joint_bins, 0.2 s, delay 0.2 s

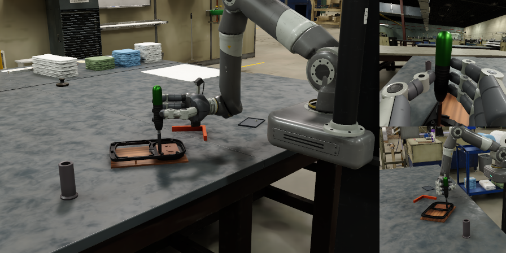R joints 1 55 -9 116 51 125 -124, 541 203 165, 16 98 7, 99 -16 0, 24, tips 0 -26 175, 30 21 178, 0 21 178, -30 21 178. Torso joints 706. Base. Camera -533 1065 542, 70 -64 -30, -68 -73 -1

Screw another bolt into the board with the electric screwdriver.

128 130 128 127 128 128 127 16 128 128 128 128 128 128 128 128 128 128 128 128 128 128 128 128
